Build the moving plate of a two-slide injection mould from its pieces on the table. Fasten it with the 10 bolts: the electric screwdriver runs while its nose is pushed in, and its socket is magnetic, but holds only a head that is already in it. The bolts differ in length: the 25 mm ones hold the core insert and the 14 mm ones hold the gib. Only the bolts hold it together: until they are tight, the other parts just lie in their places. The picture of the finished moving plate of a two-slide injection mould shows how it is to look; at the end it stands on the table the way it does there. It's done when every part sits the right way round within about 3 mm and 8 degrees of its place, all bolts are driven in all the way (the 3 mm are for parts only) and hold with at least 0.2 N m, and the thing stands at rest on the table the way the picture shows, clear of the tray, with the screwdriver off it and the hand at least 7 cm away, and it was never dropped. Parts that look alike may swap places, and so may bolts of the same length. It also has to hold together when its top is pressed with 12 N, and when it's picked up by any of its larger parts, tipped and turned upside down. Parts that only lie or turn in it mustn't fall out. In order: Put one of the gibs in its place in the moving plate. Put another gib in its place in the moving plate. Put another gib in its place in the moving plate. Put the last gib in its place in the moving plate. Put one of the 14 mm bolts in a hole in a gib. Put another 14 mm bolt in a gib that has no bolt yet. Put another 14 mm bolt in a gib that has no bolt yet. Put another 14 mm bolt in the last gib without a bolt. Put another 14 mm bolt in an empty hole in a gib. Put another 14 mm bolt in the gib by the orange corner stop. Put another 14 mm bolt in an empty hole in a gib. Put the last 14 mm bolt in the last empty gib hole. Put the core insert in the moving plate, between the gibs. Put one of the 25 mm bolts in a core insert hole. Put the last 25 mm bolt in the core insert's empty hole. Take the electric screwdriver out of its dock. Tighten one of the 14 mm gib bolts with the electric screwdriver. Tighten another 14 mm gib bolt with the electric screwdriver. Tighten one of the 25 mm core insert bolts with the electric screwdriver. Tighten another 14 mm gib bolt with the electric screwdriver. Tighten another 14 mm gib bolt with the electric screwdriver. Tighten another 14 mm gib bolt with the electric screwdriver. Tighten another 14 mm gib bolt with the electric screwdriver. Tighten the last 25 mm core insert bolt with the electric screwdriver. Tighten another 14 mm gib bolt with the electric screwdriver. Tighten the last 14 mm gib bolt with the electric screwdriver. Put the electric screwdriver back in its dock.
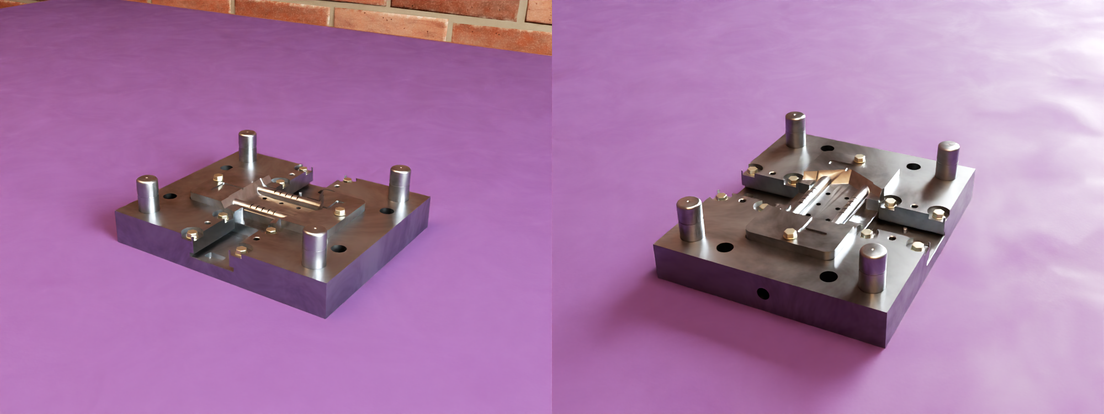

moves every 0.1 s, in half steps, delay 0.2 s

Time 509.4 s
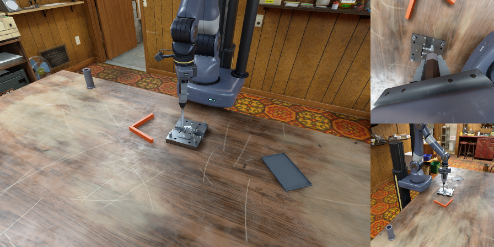C537 R500599422499600501485499599029e518478475

R498510502
R500512502
R500512502
R500512502
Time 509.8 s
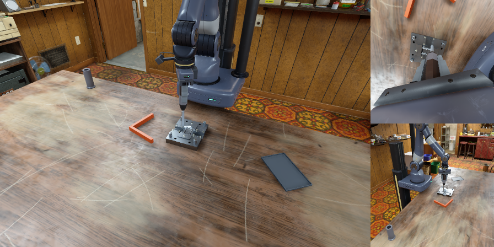C537 R500602422499600500485500599029e518478474

R500512502
hold
hold
R500510500
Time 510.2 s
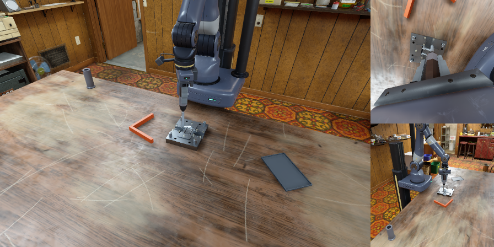C537 R500602422499600500485499599029e517479472

hold
hold
R498508502
hold
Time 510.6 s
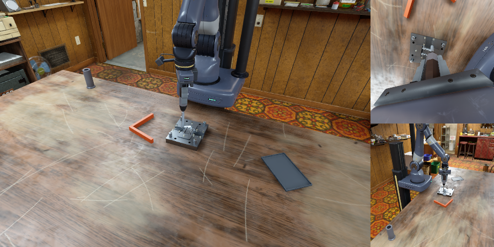C537 R500603422499600501485499599029e517479472

R500508502
hold
hold
R500508500
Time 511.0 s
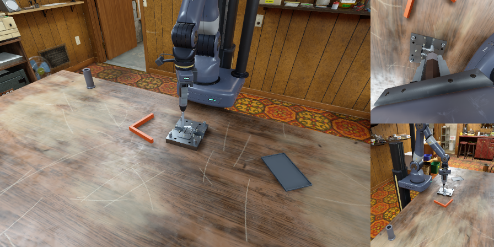C537 R500603422499600501485499599029e517479472

hold
hold
hold
R500508502
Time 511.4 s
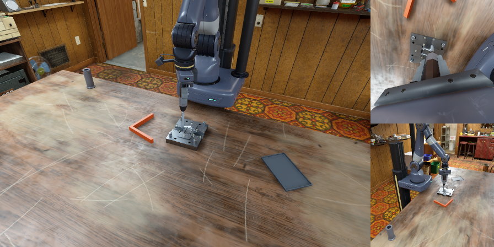C537 R500603422499600501485499599029e517479472

hold
R500510502
hold
hold
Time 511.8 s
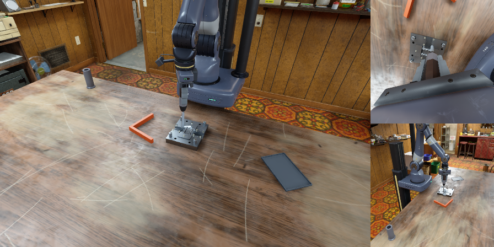C537 R500603422499600501485499599029e517479472

hold
hold
hold
hold
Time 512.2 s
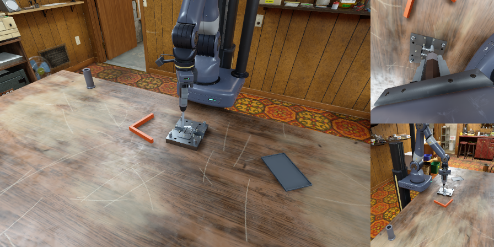C537 R500603422499600501485499599029e517479472

hold
hold
hold
R500508500
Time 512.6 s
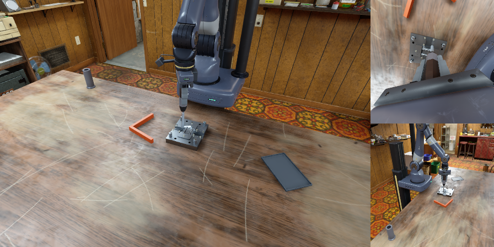C537 R500603422499600501485499599029e517479472

R500510500
hold
hold
hold
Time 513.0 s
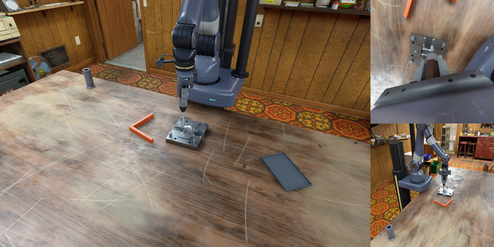C537 R500603422499600501485499599029e517479471

hold
hold
hold
hold
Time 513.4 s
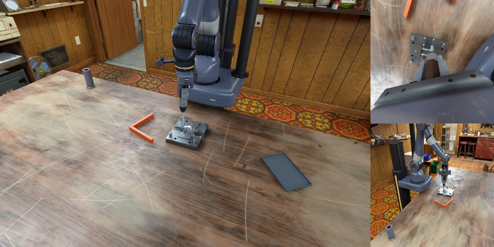C537 R500603422499600501485499599029e517479471

R500510502
hold
hold
R502508500
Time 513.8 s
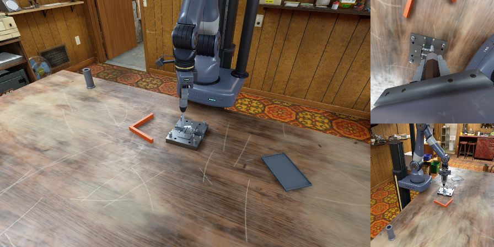C537 R500604422499600501485499599029e517479471

hold
hold
hold
hold
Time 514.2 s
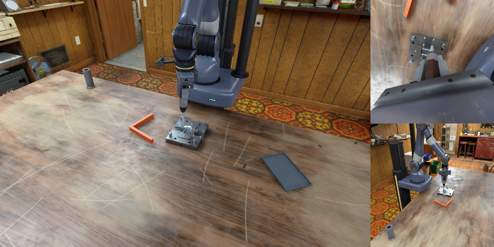C537 R500604422499600501484499599029e517479471

hold
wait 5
R500504502
R500500502
R500494500
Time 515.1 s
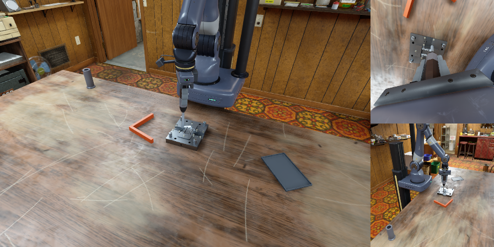C537 R500604422499600501485499599029e517479471

R500488500
R506480504
R514470505
R527472511
